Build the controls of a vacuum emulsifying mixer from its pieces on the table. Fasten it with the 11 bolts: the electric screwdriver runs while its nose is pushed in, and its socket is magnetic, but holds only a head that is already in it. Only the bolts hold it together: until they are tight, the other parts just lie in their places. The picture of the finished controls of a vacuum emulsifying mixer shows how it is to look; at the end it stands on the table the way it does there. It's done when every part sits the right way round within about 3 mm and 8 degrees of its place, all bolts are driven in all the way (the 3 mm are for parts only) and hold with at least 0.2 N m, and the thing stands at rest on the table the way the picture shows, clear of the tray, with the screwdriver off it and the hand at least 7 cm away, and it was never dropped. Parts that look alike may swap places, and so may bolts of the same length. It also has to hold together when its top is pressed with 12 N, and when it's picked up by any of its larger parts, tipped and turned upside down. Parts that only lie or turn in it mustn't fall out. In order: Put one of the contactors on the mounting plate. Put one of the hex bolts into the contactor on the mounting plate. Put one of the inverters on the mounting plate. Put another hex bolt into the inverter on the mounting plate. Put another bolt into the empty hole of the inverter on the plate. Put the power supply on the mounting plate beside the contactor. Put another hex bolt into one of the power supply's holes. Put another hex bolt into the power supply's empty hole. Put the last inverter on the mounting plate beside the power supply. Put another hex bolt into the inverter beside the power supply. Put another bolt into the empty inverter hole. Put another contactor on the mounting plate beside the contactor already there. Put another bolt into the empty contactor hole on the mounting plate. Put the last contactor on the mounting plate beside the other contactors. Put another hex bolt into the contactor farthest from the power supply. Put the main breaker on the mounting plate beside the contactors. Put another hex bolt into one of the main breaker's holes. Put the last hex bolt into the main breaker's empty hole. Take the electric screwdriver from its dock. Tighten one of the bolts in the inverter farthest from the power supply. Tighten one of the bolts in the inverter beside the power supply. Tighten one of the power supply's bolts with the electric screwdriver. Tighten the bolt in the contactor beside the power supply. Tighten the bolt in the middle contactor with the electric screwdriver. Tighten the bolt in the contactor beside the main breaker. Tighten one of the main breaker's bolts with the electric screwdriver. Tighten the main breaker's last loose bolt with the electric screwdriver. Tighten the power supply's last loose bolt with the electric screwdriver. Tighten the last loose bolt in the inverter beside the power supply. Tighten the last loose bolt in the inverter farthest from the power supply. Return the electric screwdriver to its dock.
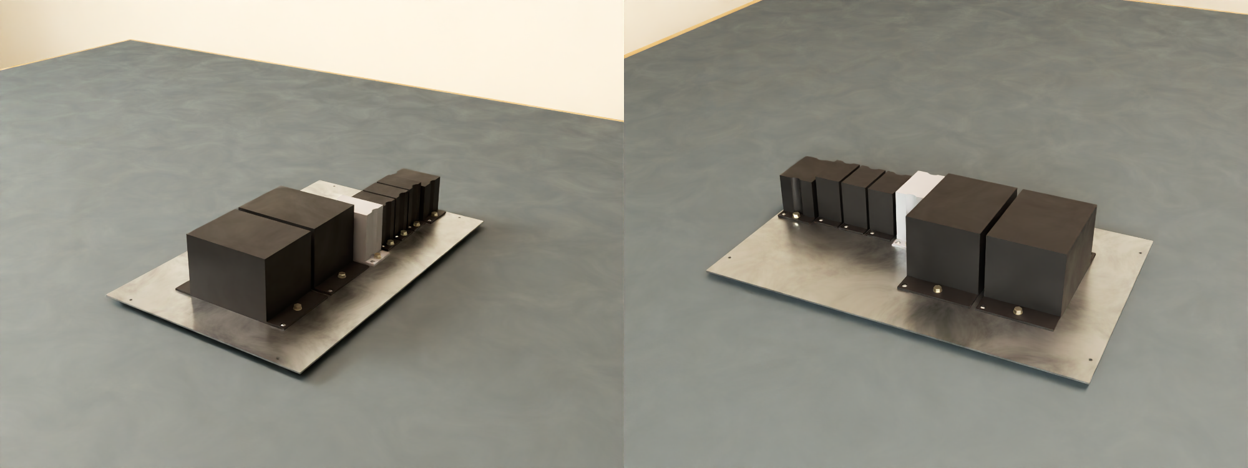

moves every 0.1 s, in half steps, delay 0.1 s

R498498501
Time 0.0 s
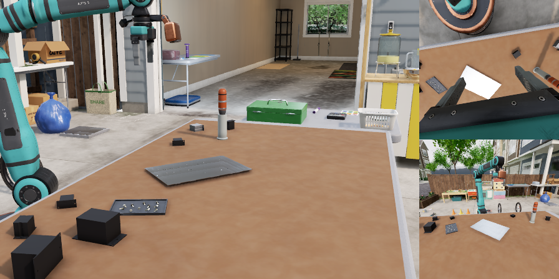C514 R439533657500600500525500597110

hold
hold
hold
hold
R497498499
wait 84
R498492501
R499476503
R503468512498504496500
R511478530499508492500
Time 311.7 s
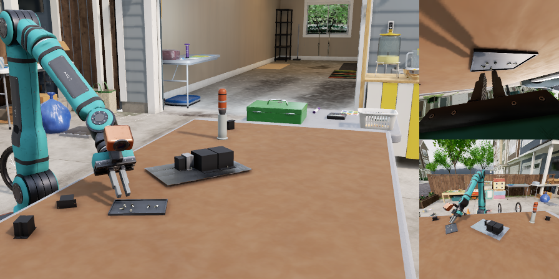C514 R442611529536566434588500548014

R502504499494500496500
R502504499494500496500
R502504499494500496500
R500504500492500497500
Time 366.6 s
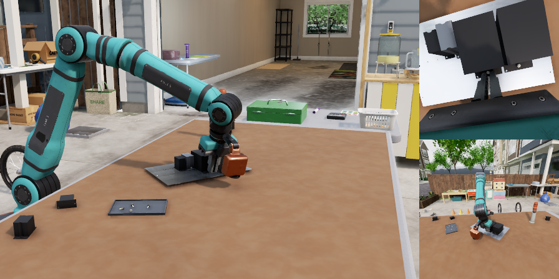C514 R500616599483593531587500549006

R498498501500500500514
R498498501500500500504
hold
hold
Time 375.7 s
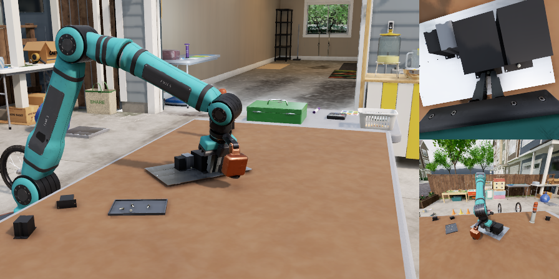C514 R501614599483593531587500549010

R496436471495500498500
R476434460489502494500
R451440452480504489540
R421458449471506484540
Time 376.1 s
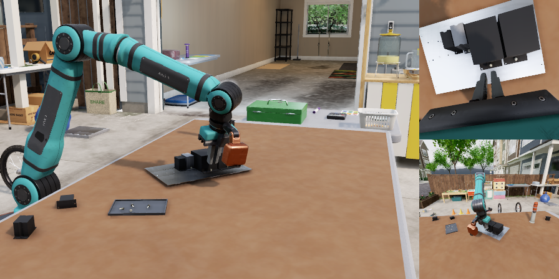C514 R499605593485595527587500549010

R402478451466508482537
R390494452463510481500
R387502451462510482500
R386506449459508481500
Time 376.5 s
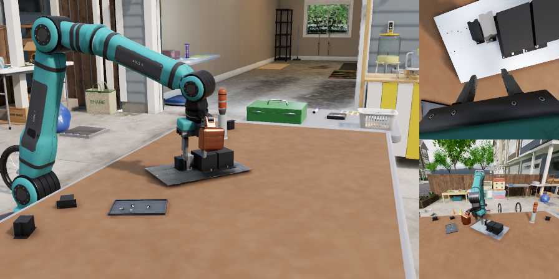C514 R482601584497600508590499544053

R386508449458508483500
R386508449458508483500
R388508449458508483500
R385506447458508483500
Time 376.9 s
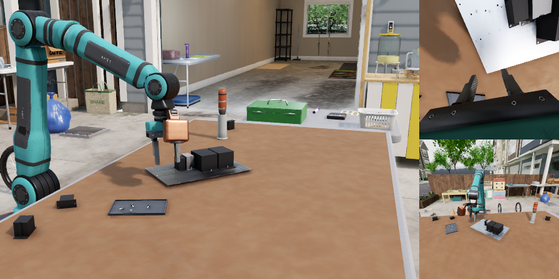C514 R462603574508598483592500539053

R384504450458510483500
R382502449459510485500
R382502449457510486500
R380502450458508488500
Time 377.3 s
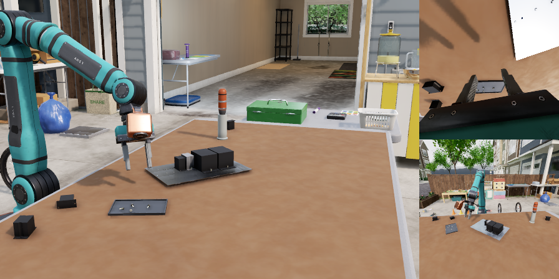C514 R441604564516589458594499534053

R381504452458508488500
R381504452458508488500
R384504450458510488500
R390504452463508490500
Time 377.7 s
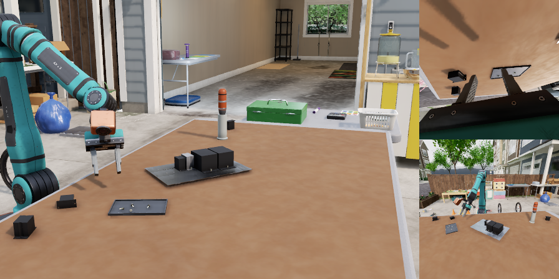C514 R420605555520574436596500529053

R399508454468508492500
R417516455476506495500
R438526457486504497500
R460530463493502499500
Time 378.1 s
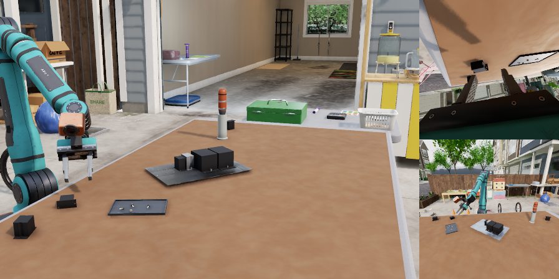C514 R403607546520560423597499525053

R479528472
R493520484
hold
hold
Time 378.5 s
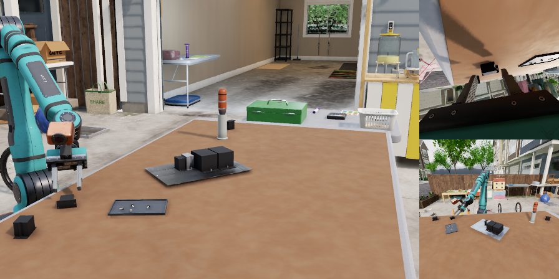C514 R400612542520559422597500524053

hold
R498498501
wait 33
R499504494
R502510484
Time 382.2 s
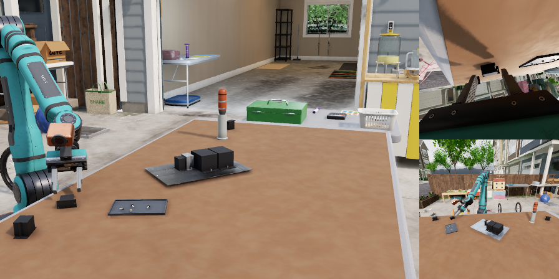C514 R400612541520559422597500524053

R506514478
R506514478
R503512481
R503508486
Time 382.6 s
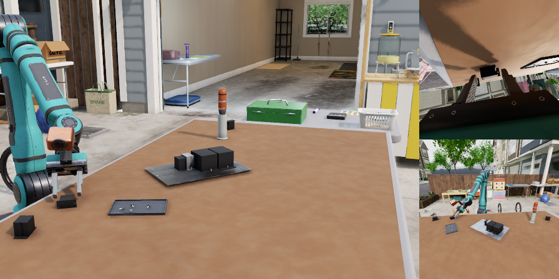C514 R401615537520559422597500524053

R502506490
R501504493
hold
hold
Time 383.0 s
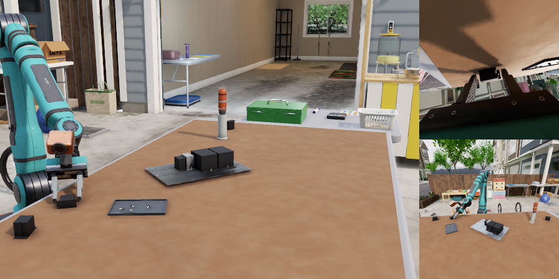C514 R401616536520559422597500524053

hold
R498498501500500500460
R500498500500500500460
R500498500500500500460
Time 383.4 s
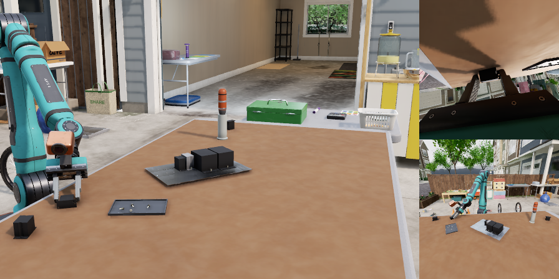C514 R401616535520559422597500524034

R498498501500500500490
R498498501500500500490
R498498501500500500490
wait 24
R498494501
R501482502
R501470502
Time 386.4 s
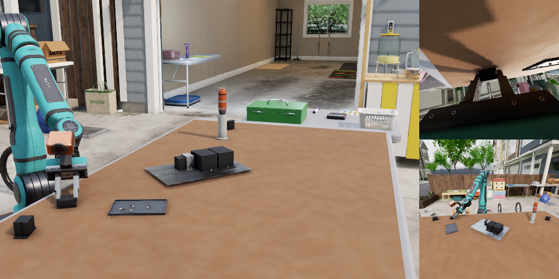C514 R401615535520559422597500524034

R502468504503498501500
R502474505507494501500
R503480507510492502500
R505484507512490503500
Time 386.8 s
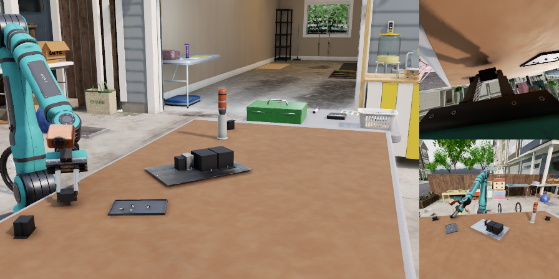C514 R402611536521562424596500527034

R506486508515490504500
R506488508515490504500
R508490509515488504500
R509490511515488504500
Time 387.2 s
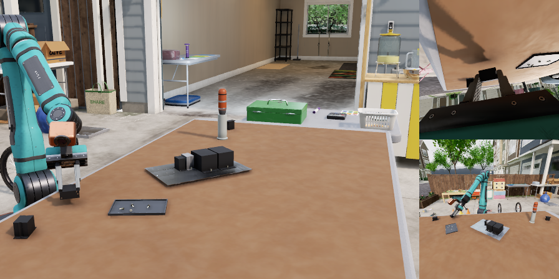C514 R403609538524570433594500534034

R512494512518486507500
R511494515521484508500
R514496518525482511500
R519498522527480512500
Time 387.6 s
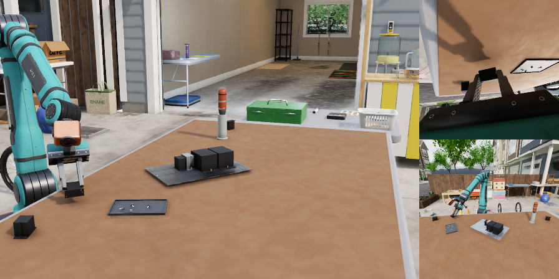C514 R405608540526578443591500542034

R522498525531476515500
R523498527531474517500
R522498530532474519500
R522496530532474519500
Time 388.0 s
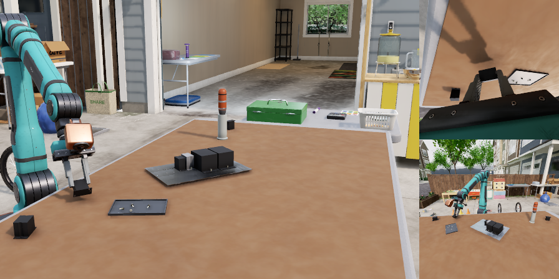C514 R410608544524590463583501555034

R519496529530476519500
R518496527529476522500
R518496525528476525500
R517496523528476525500
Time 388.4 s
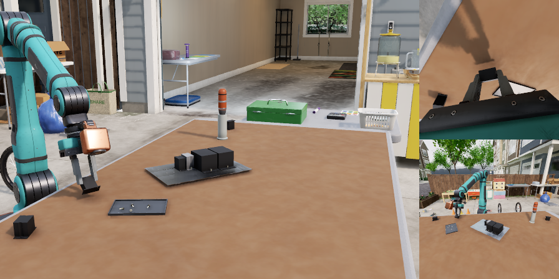C514 R413608549515597483574500567034

R515496524526476526500
R513494525525474526500
R513492525524474529500
R512492523522476530500
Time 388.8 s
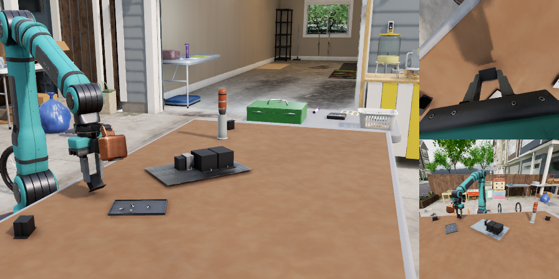C514 R416607554500600500562500579034

R512492523523476532500
R511492521521476532500
R513492520519476533500
R511492521518476531500
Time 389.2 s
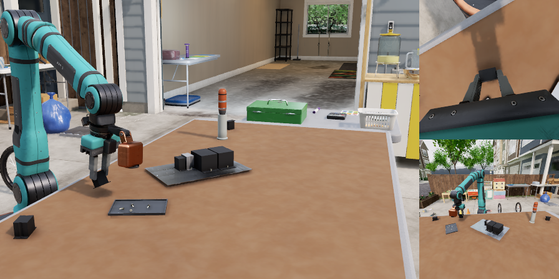C514 R419606557480597511549500587034

R511490521516476532500
R511490521514476533500
R513492520513476534500
R512496519512478532500
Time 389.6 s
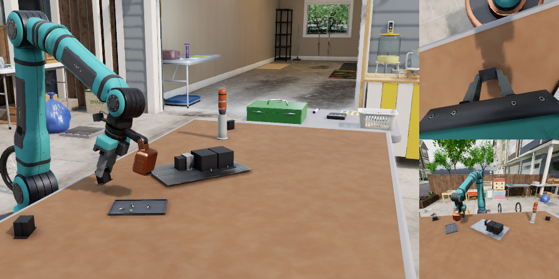C514 R421605561458590515535500594034

R512504517509482526500
R513512514507486521500
R510522513504492514500
R508524508
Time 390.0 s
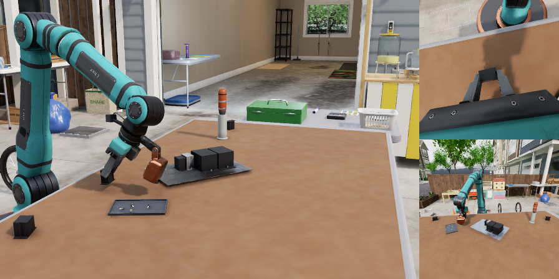C514 R424608564444581515525500597034

R502518505
hold
hold
hold
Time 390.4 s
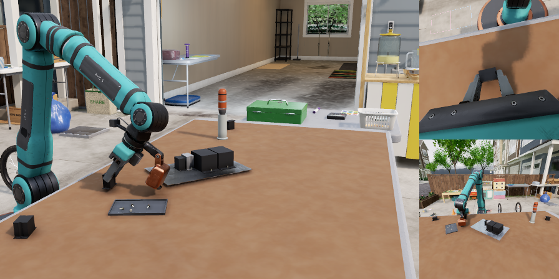C514 R424610564444581515525500597034

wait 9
R498500501
R498506501
R498512501
R501512502
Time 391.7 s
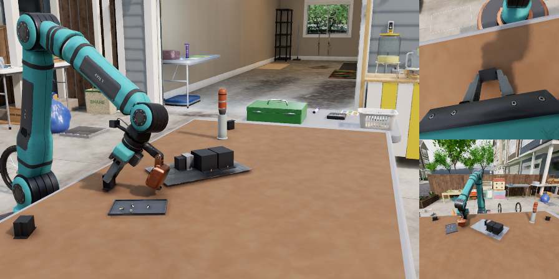C514 R424611564444581515525500597034

R501510502
R501508502
hold
R499504503
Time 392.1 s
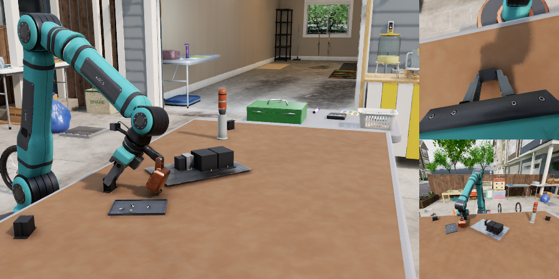C514 R424613564443581515526501597034

hold
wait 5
R499504503501500497517
hold
hold
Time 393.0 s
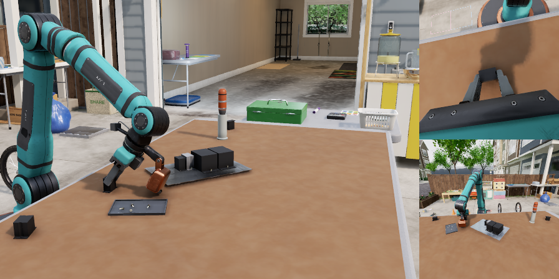C514 R424613564444581515525500597051

R498498501
hold
hold
hold
hold
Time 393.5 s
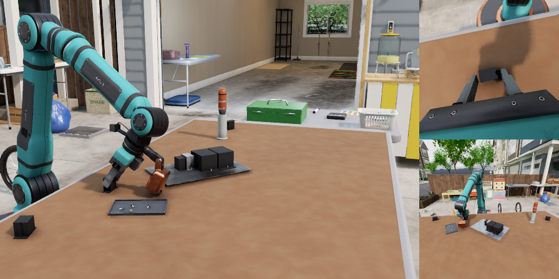C514 R424613564444582515526500597051

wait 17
R504490500
R514480498
R521468497
R523462497498500496500
R516464497498500490500
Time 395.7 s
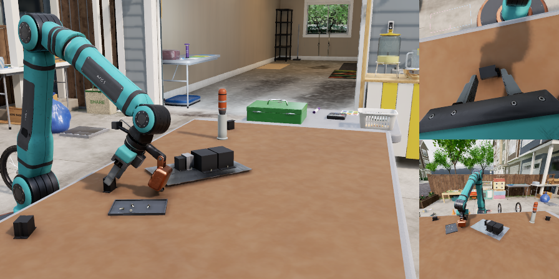C514 R428609563444582515526500597051

R510468498494500481500
R498474501492500473500
R489476505490500467505
R484478507490500463500
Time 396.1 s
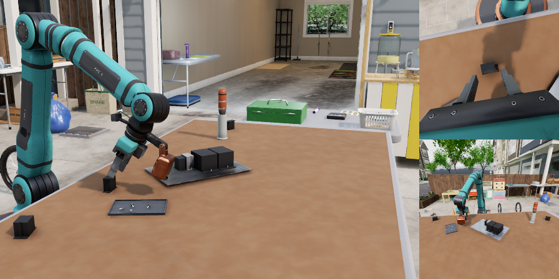C514 R429605563455588512525500597051

R484478507489500461500
R482476508489500459497
R481476506489500459500
R483482505488500462500
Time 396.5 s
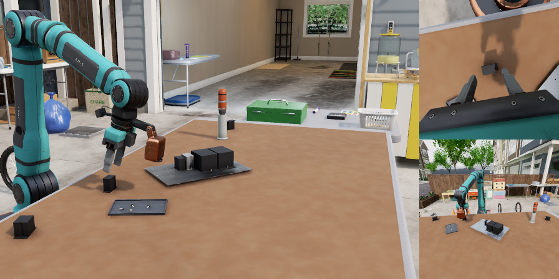C514 R426601564477597506525500597053

R486492504489500465500
R493508503492500471500
R495520502494500476500
R498528501495500483500
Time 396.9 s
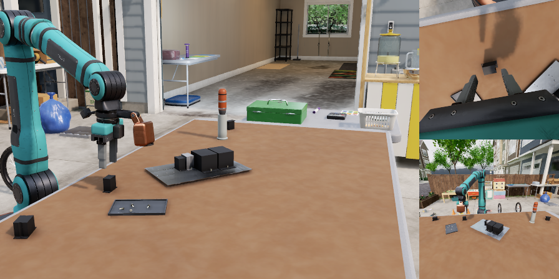C514 R424601564500600500525500597053

R498530501
R498522501
R499512503
hold
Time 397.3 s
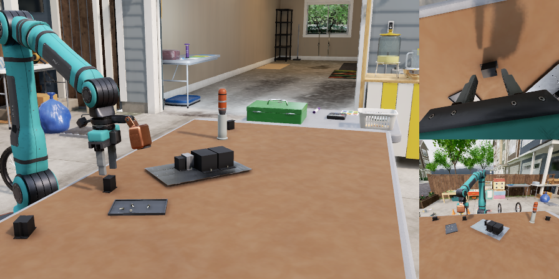C514 R424606564504600499526500597053

hold
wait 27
R498500501
R500508500
R500520500503498501500
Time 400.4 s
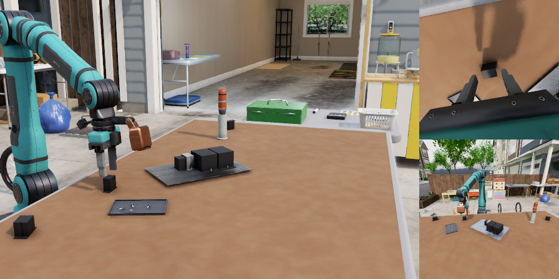C514 R424606564504600499526500597053

R501530502
R501536502
R499534503
R498528501
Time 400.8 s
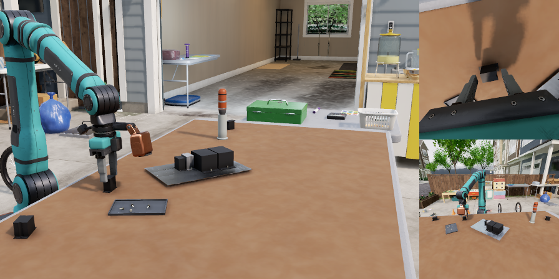C514 R424612564503600500525499597053

R500520500
R501514502
R501510502
R499506503
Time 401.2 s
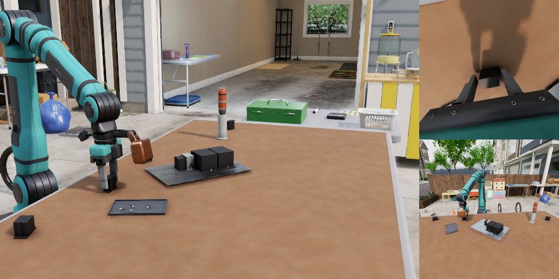C514 R424616564503600500525499597053

R498504501
hold
hold
R499498503500500500460
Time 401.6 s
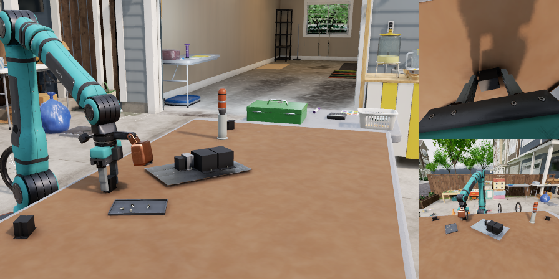C514 R424617564503600500525499597053

R499496503500500500460
R498496501500500500462
R498498501
R498498501
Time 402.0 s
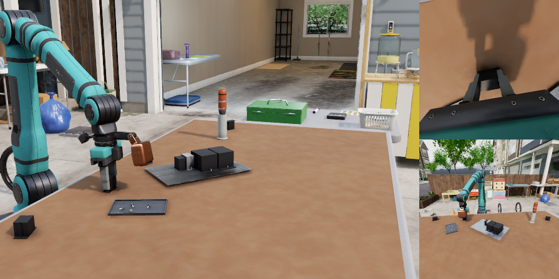C514 R424617564503600500525499597035

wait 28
R499486503
R501468502
R510450509500494500500
R522440521500486500500
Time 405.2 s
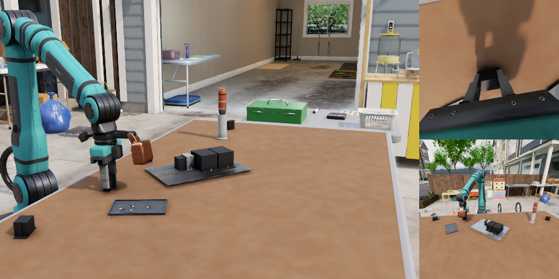C514 R424614564503600500525499597035

R541450539500476500500
R558468558499468498500
R571486567499462498500
R576496574499458498500
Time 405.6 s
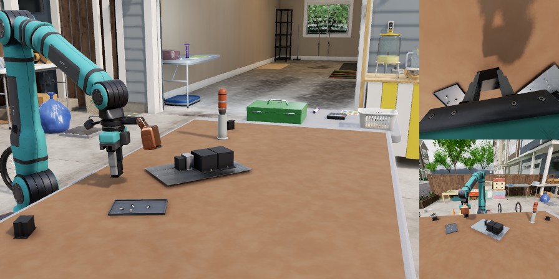C514 R434606573503600500506500600035

R578498573502458499500
R578498573502458499500
R579496575501458497500
R579498577501456497500
